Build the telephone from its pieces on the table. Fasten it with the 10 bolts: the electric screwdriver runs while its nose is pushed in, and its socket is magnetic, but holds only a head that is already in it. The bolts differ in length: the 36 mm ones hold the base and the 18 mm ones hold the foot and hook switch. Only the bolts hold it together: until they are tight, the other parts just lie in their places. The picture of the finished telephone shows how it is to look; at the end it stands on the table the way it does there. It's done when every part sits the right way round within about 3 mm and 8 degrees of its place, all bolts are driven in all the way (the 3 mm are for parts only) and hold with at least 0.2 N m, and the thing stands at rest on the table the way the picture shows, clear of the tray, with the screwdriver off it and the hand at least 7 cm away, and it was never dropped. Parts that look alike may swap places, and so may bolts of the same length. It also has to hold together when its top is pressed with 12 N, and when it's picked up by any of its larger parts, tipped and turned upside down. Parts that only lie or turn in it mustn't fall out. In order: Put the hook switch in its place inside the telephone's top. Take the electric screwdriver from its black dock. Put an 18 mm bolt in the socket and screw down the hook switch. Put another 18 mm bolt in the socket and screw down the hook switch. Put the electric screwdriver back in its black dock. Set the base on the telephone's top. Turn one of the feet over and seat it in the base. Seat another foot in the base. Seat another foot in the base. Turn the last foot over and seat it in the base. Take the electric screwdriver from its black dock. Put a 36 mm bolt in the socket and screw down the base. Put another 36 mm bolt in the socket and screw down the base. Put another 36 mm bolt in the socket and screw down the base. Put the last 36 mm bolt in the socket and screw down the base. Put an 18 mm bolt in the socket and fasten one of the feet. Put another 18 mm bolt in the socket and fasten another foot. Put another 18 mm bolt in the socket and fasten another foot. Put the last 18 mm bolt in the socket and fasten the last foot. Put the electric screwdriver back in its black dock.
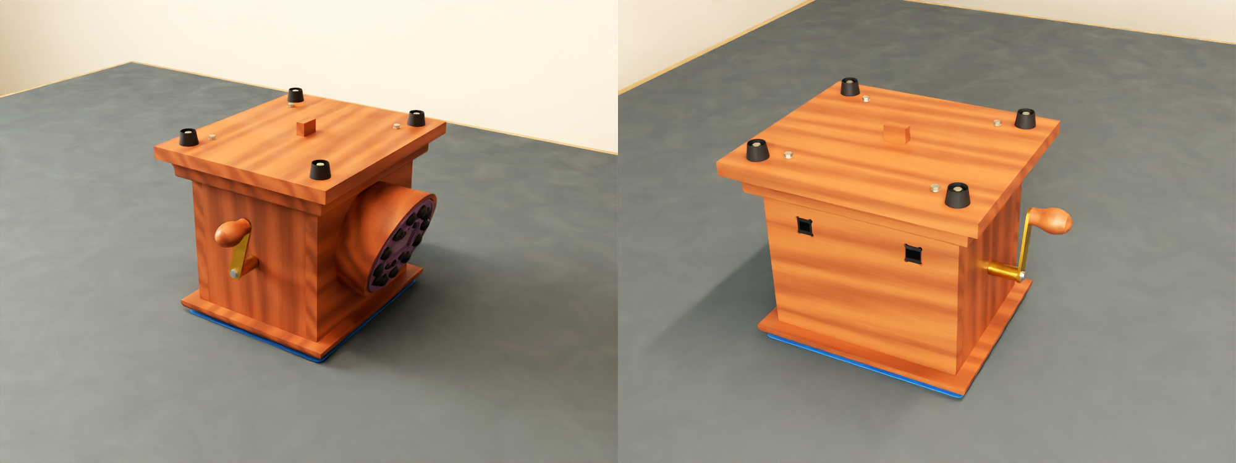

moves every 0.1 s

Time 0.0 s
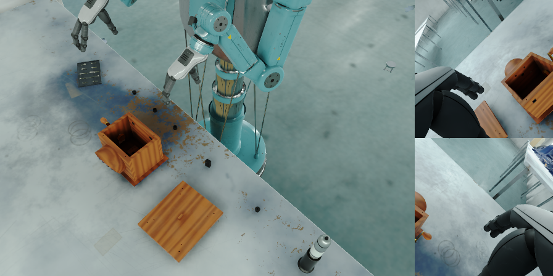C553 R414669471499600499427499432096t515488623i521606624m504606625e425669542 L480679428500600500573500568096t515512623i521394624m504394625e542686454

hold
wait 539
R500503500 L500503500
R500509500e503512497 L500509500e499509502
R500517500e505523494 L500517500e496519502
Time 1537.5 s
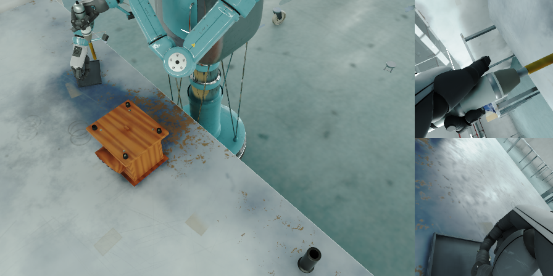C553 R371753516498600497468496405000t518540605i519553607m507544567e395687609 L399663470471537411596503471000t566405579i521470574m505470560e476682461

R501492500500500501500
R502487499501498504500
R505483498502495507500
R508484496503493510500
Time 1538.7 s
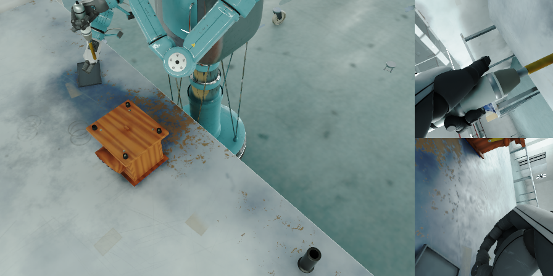C553 R380737510451587497500496400000t518540605i519553607m507544567e396689608 L399663470471537411596503471000t566405579i521470574m505470560e476682461

R512486490500490515500t500501500
R512486490499490516500
R513485489499490516500
R514484488498490516500
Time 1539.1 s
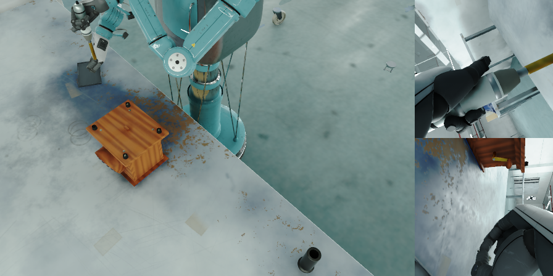C553 R384730506434574487516497401000t518540606i519553607m507544567e398692606 L399663470471537411596503471000t566405579i521470574m505470560e476682461

R514484488497490516500
R515484488497490515500
R515483488497490515500
R516482487496490515500
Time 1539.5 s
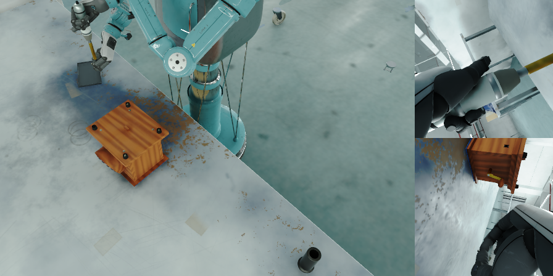C553 R390723500422557474530498405000t518540606i519553607m507544567e400694605 L399663470471537411596503471000t566405579i521470574m505470560e476682461

R516482487495490515500
R518482487494490515500e502503497
R518482488494490515500
R518481488494490514500
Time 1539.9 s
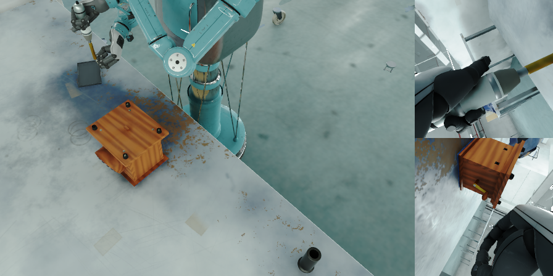C553 R397714495417537458544498410000t518540606i519553607m507544567e401695603 L399663470471537411596503471000t566405579i521470574m505470560e476682461

R517481488494490513500
R513481490494492510500
R506481491496495507500
R501483494498497504500
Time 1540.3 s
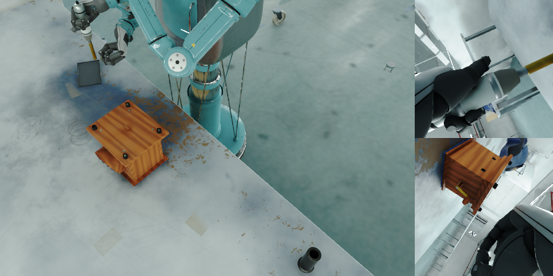C553 R402707490418522447554498416000t518540606i519553607m507544567e401696602 L399663470471537411596503471000t566405579i521470574m505470560e476682461

R498488496
R498493498
hold
R500499500
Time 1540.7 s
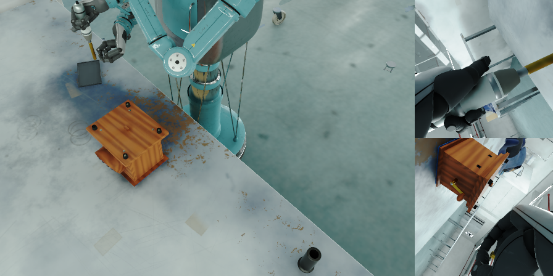C553 R402702489418519446555499417000t518540606i519553607m507544567e400695601 L399663470471537411596503471000t566405579i521470574m505470560e476682461

hold
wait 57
Ri500499500
hold
Rt501501499
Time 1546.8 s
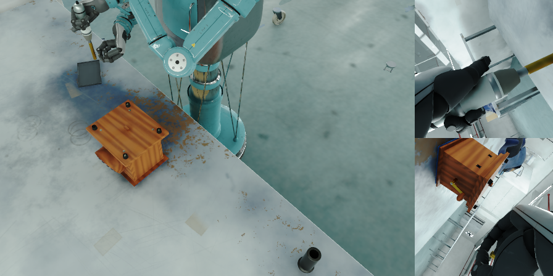C553 R402702489418519446555499417000t518540606i519553607m507544567e400695601 L399663470471537411596503471000t566405579i521470574m505470560e476682461

Rt501502499
hold
hold
hold
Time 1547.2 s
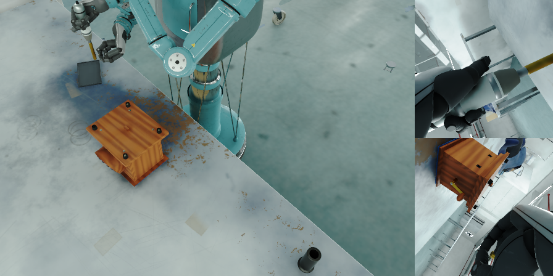C553 R402702489418519446555499417000t518540606i519553607m507544567e400695601 L399663470471537411596503471000t566405579i521470574m505470560e476682461

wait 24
Ri500498499
hold
hold
hold
hold
hold
Rt500501499
hold
hold
